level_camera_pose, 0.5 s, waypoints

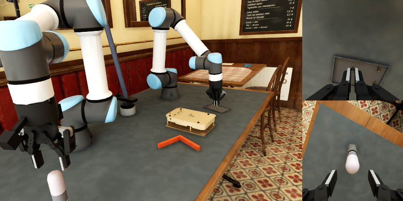R -246 263 402, -1 100 1, -98 -1 19, 61. L 376 431 1196, 10 99 11, -74 0 68, 6. Camera 1257, -2 32 95, 100 6 0
R438566350499600501402499519061 L594608549510599511426500568006

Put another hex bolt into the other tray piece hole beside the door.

R438566350500600501402499519061 L564601539550582527453500588000
